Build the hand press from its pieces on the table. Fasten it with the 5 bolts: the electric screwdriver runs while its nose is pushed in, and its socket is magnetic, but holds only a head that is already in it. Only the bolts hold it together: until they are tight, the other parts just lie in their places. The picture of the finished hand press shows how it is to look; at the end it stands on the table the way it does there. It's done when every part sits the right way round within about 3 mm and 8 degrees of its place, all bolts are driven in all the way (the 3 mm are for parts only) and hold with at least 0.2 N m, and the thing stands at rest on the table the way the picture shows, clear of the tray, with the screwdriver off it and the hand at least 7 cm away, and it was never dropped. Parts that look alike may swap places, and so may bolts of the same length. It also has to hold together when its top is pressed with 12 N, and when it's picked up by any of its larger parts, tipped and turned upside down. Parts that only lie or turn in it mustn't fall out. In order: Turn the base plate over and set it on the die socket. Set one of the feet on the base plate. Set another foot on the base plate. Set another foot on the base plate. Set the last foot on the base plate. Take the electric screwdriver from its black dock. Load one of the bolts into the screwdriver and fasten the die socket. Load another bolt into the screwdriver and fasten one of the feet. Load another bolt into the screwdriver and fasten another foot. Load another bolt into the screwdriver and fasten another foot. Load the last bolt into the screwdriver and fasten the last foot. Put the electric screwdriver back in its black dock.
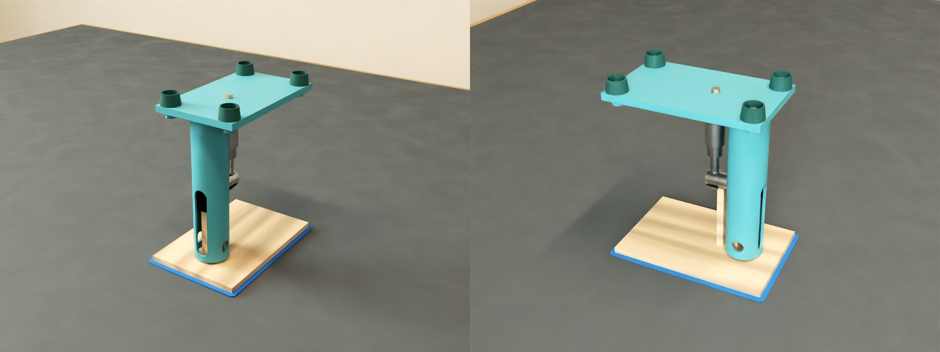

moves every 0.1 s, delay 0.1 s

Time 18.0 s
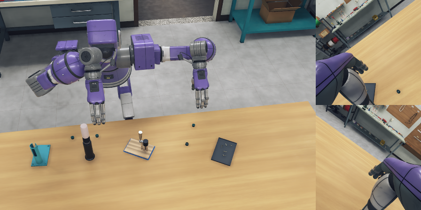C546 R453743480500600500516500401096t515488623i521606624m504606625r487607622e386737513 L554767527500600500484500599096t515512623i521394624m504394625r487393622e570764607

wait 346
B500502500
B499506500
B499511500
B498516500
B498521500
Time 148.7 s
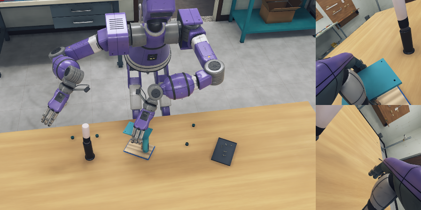C546 R391790515459591511467497406096t515488623i521605625m504606625r487606622e384770596 L488807503489599501538503593088t515504624i521399625m504405626r487403622e575748548

Lr500495500
Lr500497500
hold
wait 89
L500498500
L501495500
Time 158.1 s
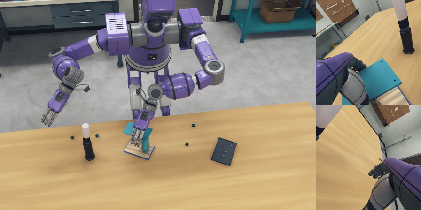C546 R391790515459591511467497406096t515488623i521605625m504606625r487606622e384770596 L488806503489599501538503593096t515512623i521394624m504394625r487393622e575748548

L501489500e501490500
L500483500
L500478500
L501476499
L502479499
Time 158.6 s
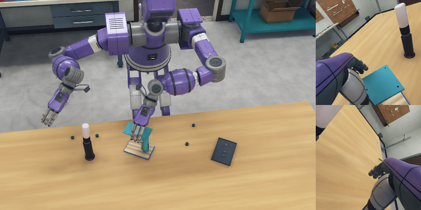C546 R391790515460591511467497406096t515488623i521605625m504606625r487606622e384770596 L488798503489599501538503593096t515512623i521394624m504394625r487393622e575743548

L501486500
L500492500
L500497500
hold
hold
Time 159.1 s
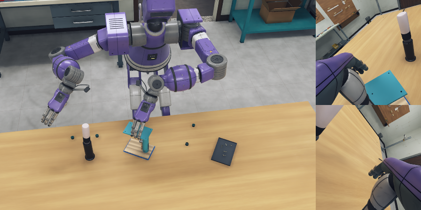C546 R391790515459591511467497406096t515488623i521605625m504606625r487606622e384770596 L489793503489599501538503593096t515512623i521394624m504394625r487393622e576739548

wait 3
Li498500500m500512501r500506501
Li496500500m500540489r500534498
Li495500500m502556466r502561473
Li496500500m502545452r503554452
Lm503520463r503527450
hold
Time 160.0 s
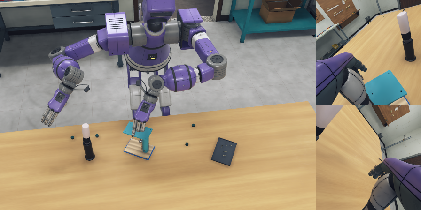C546 R391790515459591511467497406096t515488623i521605625m504606625r487606622e384770596 L489793503489599501538503593074t515512623i516395624m505452593r489454596e576739548

Lm500501494
Lr500500497
hold
L501500500t501498501i500508502
L505502500t501492501i500513501
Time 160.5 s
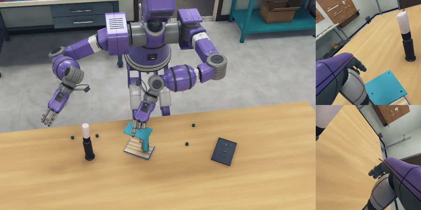C546 R391790515459591511467497406096t515488623i521605625m504606625r487606622e384770596 L489793503489599501538503593072t515512623i515395624m506457574r490459566e576739548

L512505501500499500500t500488501i499516497e509499503
L522510504500497499500t500487501i500512493
L532512506500496498500i500511485
L539512506499496498500i501511486
L542511505499495499500t500499497i501510490e532503516
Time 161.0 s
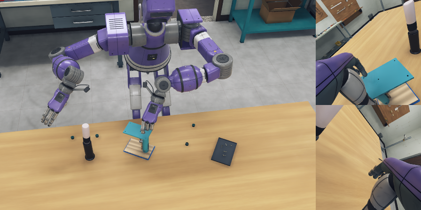C546 R391790515460591511467497406096t515488623i521605625m504606625r487606622e384770596 L500797504491600500534503594044t515496626i515419614m506457574r490459566e583740550

L544508505500495499500t500495493i502510497
L544503505500495498500t500490485i501505499
L544501506500495498500t500489484i500505500
L542502505500495498500t501490488e527496522
L540507505500495498500t501491495i500502500
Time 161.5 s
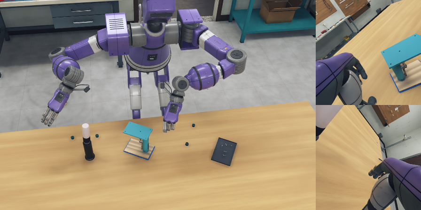C546 R391790515460591511467497406096t515488623i521605625m504606625r487606622e384770596 L524800507494600498525504597026t516484609i517431608m506457574r490459566e601742561

L539514505500495498500t501492499
L535524505500495498500t500497499i501506498m500500499r500500499
L530530503500495498500t500492497i502513495m500500497r500500497
L527535502500495498500t501484494i503518491m500500497e510515512
L525537502500495498500t501500501i499494502m500500502r500500501
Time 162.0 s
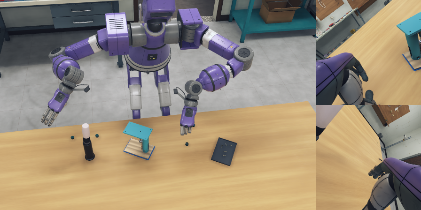C546 R391790515460591511467497406096t515488623i521605625m504606625r487606622e384770596 L543811509497600497516503599009t517473605i519441604m506457572r490459564e612746572

L520537501499496498500t500505502m500500502
L515535500499497499500t500508503m500500502
L508527501500498499500m500499501
L503517501e498507500
L500508500
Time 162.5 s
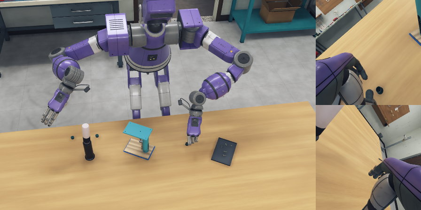C546 R391790515459591511467497406096t515488623i521605625m504606625r487606622e384770595 L551828510500600497510503599015t517474606i517432607m506457574r490459566e614755576

L500503500
hold
hold
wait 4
Le501504502
Le501515507
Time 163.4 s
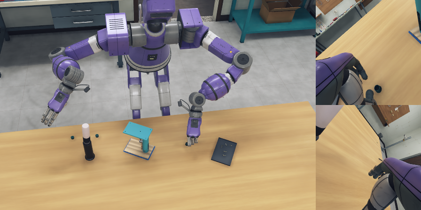C546 R391790515459591511467497406096t515488623i521605625m504606625r487606622e384770596 L551830510500600497510503599016t517474606i517432608m506456574r490459566e613756576

Le501524512
Le500528513
Le499528513
Le497528513
Le495527513
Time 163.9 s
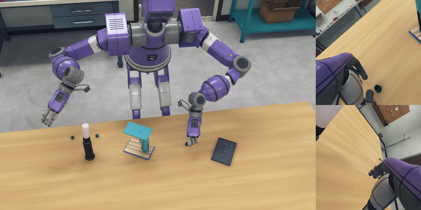C546 R391790515460591511467497406096t515488623i521605625m504606625r487606622e384770596 L551830510500600497510503599016t517474606i517432608m506456574r490459566e613767581

Le493528513
Le492528512
Le490529513
L499500500e487529513
L500500499499499500500e485528513
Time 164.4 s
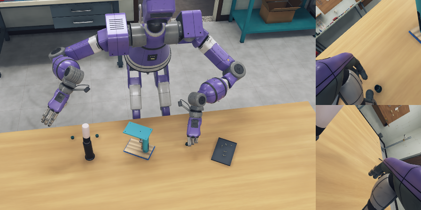C546 R391790515460591511467497406096t515488623i521605625m504606625r487606622e384770596 L551830510500600497510503599016t517474606i517432608m506456574r490459566e609782588

Le482528512
L499500500e479529512
Le480525510
L500500500
hold
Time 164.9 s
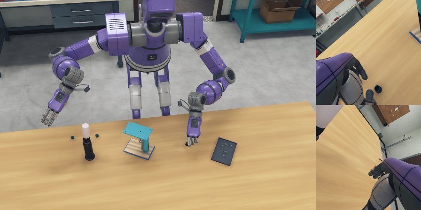C546 R391790515460591511467497406096t515488623i521605625m504606625r487606622e384770596 L551830510500600496509504600016t517474606i517432608m506456574r490459566e600797594

L500500500
hold
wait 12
L500501500
L498504501
L496508501
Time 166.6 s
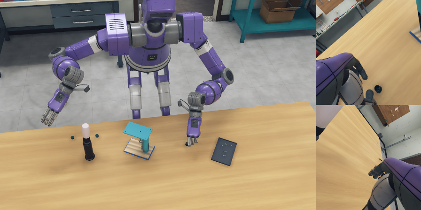C546 R391790515459591511467497406096t515488623i521605625m504606625r487606622e384770596 L551830510500600496509504600016t517474606i517432608m506456574r490459566e599798595

L494512501
L495513501
L497513501
L499511501
L499506500
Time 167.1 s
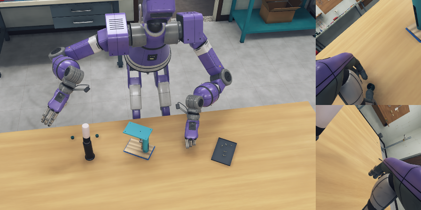C546 R391790515459591511467497406096t515488623i521605625m504606625r487606622e384770596 L549836510500600496509504600016t517474606i517432608m506456574r490459566e597800596

L500503500
L500501500
hold
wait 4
L500501500
Lt500496500i500504500
